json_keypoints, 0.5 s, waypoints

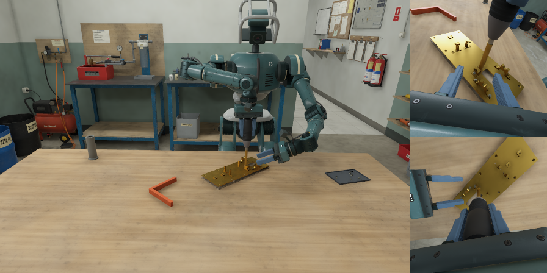R 513 -99 943, 3 2 -100, 5 -100 -1, 37. L 535 -42 832, -18 -88 -44, -98 20 0, 56. Base. Camera 1585 -283 1347, -93 1 -37, 0 100 0
{"right": {"points": [510.2, -101.2, 1063.2, 511.8, -70.7, 943.7, 514.7, -127.8, 942.8]}, "left": {"points": [557.4, 63.5, 884.8, 498.1, -34.5, 832.6, 572.6, -49.9, 832.4]}, "base": [0.0, 0.0, 0.000]}

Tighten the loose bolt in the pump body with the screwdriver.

{"right": {"points": [516.6, -95.9, 1085.0, 516.6, -71.2, 965.2, 519.0, -118.4, 964.8]}, "left": {"points": [557.6, 63.5, 884.6, 498.3, -34.5, 832.4, 572.7, -50.0, 832.2]}, "base": [0.0, -0.1, 0.000]}
